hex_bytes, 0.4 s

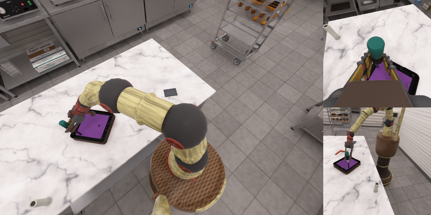R -584 835 316, -65 71 -29, -40 0 91, 34. Base. Camera 1026, 0 88 48, 100 0 0

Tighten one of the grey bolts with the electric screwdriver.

7FB7FE819800800800D89800800800
